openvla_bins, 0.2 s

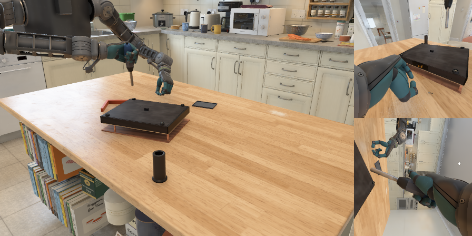R -139 -213 1121, 88 47 -1, 35 -63 69, 0, tips 65 96 78, 21 32 75, 5 29 62, -11 30 64. L -89 -109 1457, -32 95 -2, -53 -17 83, 1, tips 17 -35 106, 18 -59 108, 6 -44 74, -10 -40 66. Base. Camera 521, -1 -92 -38

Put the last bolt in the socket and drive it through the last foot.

107 136 100 112 131 130 0 128 128 128 128 128 128 128 128 128 128 128 128 125 133 127 140 149 118 5 128 128 128 128 128 128 128 128 128 128 128 128 128 128 128
